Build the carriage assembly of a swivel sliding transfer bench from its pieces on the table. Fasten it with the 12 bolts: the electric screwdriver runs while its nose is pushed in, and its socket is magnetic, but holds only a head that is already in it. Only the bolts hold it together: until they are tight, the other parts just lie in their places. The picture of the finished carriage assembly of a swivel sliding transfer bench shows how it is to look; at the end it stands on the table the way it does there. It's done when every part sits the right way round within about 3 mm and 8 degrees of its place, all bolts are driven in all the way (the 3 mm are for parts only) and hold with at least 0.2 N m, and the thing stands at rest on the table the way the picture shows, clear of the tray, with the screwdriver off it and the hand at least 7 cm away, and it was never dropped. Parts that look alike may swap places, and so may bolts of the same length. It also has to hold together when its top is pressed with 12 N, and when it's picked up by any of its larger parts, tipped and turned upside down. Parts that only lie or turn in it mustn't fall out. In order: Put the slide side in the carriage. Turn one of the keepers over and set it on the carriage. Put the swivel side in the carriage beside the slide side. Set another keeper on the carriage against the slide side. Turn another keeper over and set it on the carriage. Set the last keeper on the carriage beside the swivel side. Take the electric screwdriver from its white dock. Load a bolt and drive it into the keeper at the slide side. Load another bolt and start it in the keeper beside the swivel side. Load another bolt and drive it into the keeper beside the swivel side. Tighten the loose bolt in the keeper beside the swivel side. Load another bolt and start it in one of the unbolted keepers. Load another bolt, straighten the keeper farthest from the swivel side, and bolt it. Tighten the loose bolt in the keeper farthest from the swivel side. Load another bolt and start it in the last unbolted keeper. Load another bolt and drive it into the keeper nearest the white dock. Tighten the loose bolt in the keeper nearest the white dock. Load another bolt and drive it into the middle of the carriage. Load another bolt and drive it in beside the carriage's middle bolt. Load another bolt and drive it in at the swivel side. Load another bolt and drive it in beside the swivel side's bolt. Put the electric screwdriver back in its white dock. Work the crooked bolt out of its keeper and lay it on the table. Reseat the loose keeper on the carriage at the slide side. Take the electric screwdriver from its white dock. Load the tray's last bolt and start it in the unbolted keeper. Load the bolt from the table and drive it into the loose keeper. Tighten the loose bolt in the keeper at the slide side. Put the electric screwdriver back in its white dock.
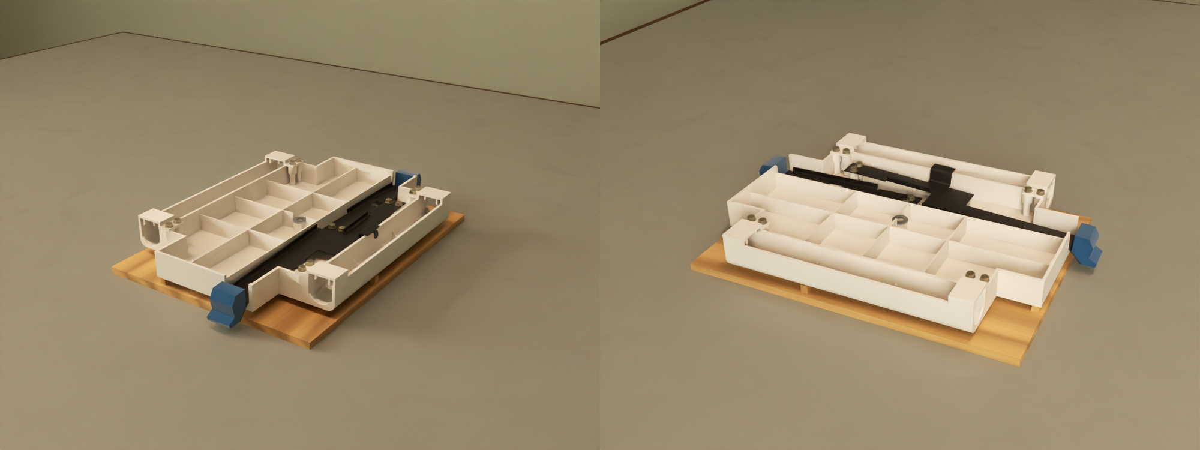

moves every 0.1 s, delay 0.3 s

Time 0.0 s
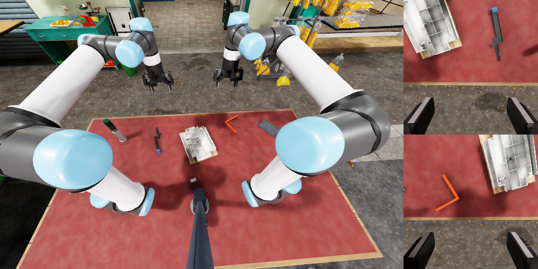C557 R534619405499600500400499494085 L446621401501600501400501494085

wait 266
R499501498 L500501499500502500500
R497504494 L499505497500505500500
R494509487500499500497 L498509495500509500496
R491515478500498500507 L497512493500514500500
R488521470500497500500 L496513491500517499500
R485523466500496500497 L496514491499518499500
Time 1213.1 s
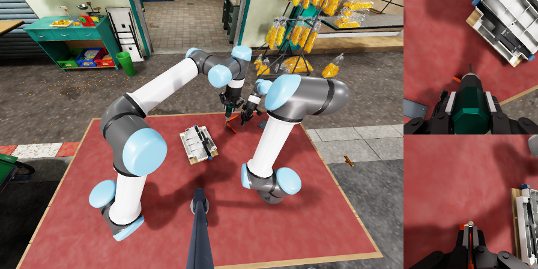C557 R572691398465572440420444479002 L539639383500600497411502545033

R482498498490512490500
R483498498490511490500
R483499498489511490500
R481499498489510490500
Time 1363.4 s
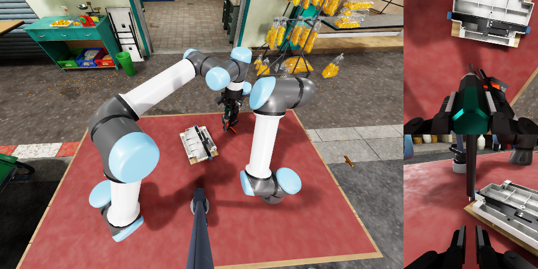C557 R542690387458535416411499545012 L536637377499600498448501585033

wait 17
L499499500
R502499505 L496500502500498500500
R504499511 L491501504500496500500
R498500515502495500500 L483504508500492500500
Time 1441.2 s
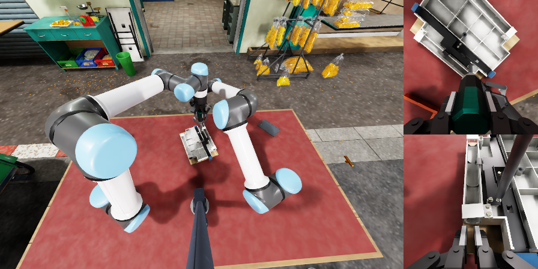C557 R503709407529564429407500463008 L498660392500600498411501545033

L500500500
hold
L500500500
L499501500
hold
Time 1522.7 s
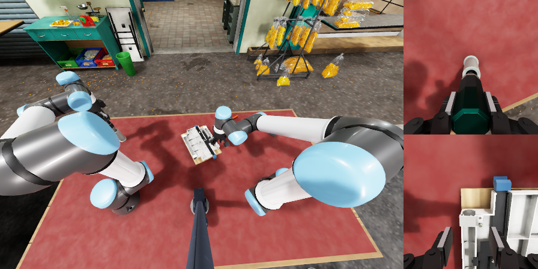C557 R526695361500600501410500456046 L354664381499600499410500545033

hold
hold
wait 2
L501501500
L501503500
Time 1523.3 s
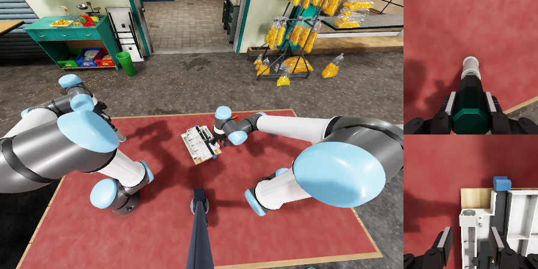C557 R526695361500600501410500456046 L353666381499600499410500545033

L500503500
L500503499
L500504499
L500499500500500500500
hold
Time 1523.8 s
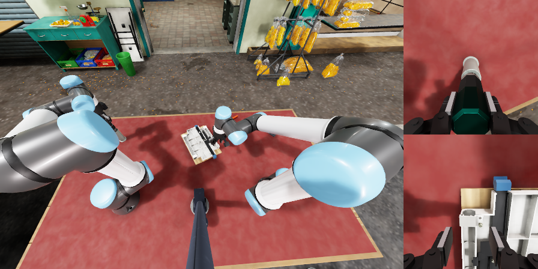C557 R526695361500600501410500456046 L354667381499600500410499545033

L500497500499500500500
hold
hold
hold
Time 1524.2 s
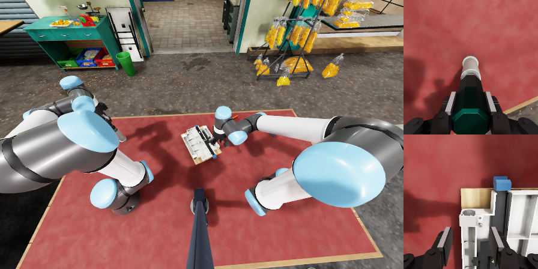C557 R526695361500600501410500456046 L354667381499600500410499545033

hold
L500500499500500500514
L500500499499500500504
L500500500499500500511
hold
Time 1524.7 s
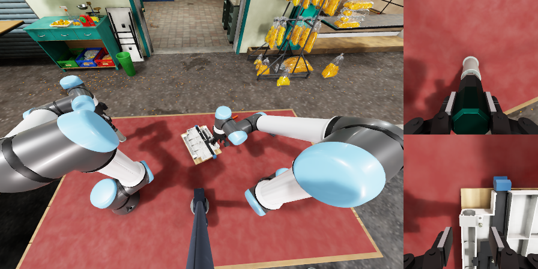C557 R526695361500600501410500456046 L354667381499600500410499544044

hold
hold
hold
L500495500
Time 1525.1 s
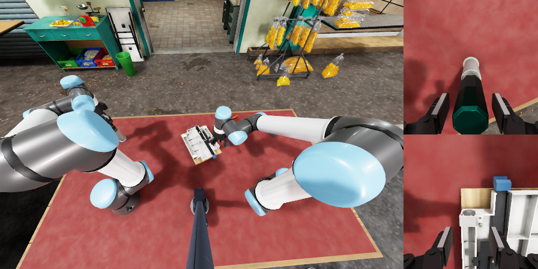C557 R526695361500600501410500456046 L354667381499600499410500545055

L500488501
L500477501
L499468501
L499464501
L499464501
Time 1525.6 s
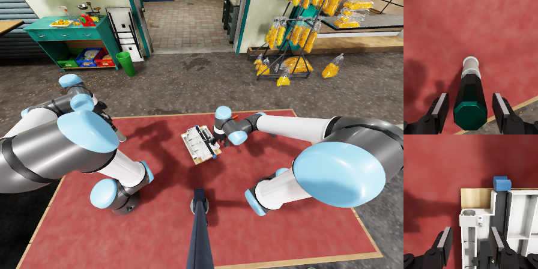C557 R526695361500600501410500456046 L354662381499600499410500544055

L500472501
L501482500
L501492500
L500497500
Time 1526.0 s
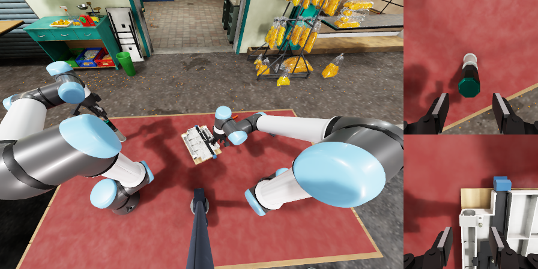C557 R526695361500600501410500456046 L353648381499600499410499544055

hold
hold
hold
hold
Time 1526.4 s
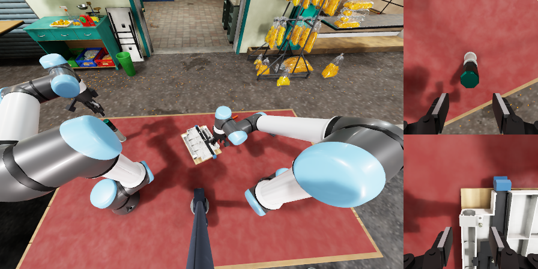C557 R526695361500600501410500456046 L354644381499600499410500545055

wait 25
R501500500500500500484
R504503497
R509506494500500500470
R513509491
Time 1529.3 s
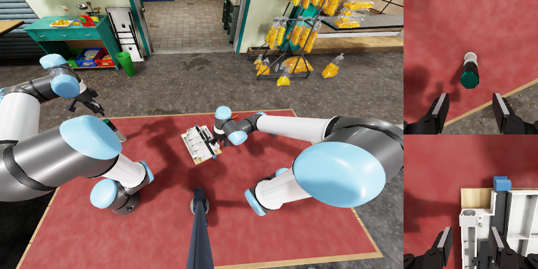C557 R526695361500600501410500456035 L354645381499600499410500545055

R515511490500500500494
R510512494
R505511497
R501507500
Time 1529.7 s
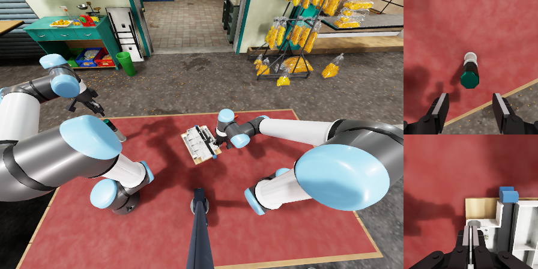C557 R531699358500600501410500455000 L354645381499600499410500544055

R499503503
R498501504
R499500504
R498500504
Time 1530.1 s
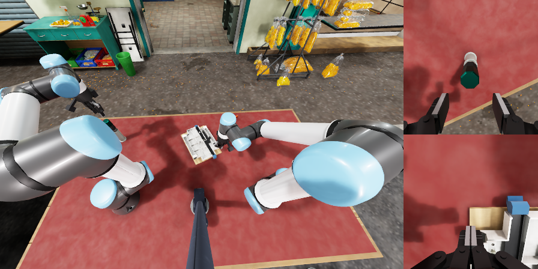C557 R532702358500600501410500455000 L354645381499600499410500545055

R498500504
R497500504
R498499504500500500500
R499499503
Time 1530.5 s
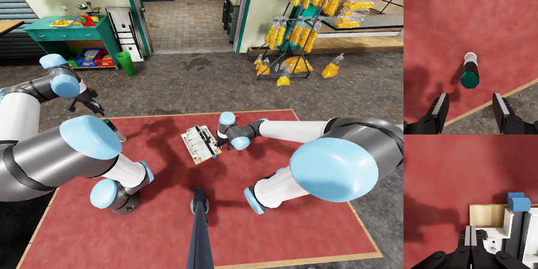C557 R532702359500600501410500455000 L354645381499600499410500544055

R500500499
R500501499
hold
hold
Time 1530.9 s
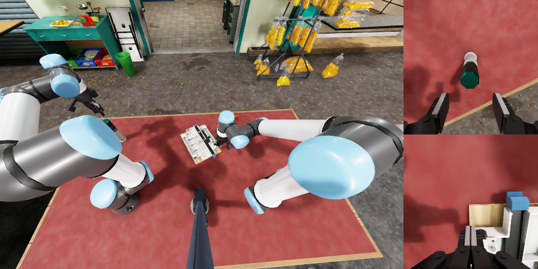C557 R531702360500600500410500455000 L354645381499600499410500544055

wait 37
R500499499
R501496499
R500493500500500500514
R498491500500500500508
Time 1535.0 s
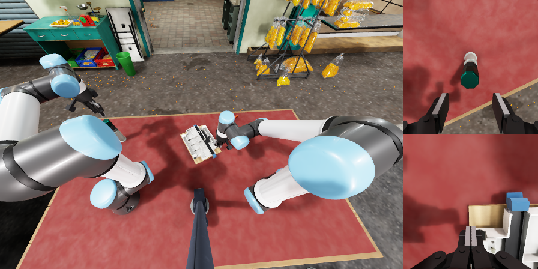C557 R531702360500600501410500455000 L354645381499600499410500544055

R494492502500499500528
R488494507
R486497509499499500532
R488499507499499500500
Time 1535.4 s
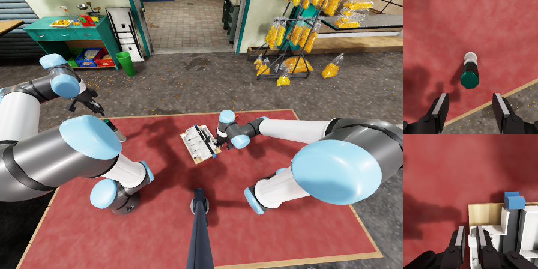C557 R530699360500600501411500455014 L354645381499600499410500544055

R492499505
hold
hold
hold
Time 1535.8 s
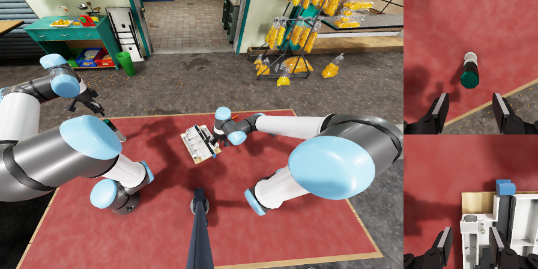C557 R525698363500600500411500454046 L354645381499600499410500545055

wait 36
R500500500500500500503
R500502500500500501503
R500504501499499501496
R500505501499499502493
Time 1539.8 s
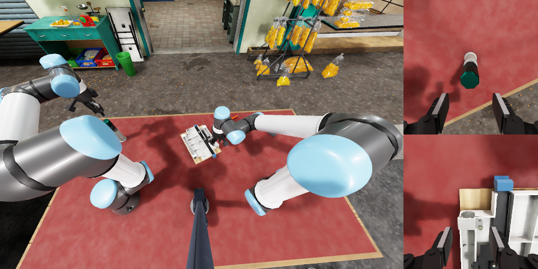C557 R525698363500600500411500454046 L354645381499600499410500544055

R500505501499500502500
R501505501499500502500
R500505501499500502500
R500505500
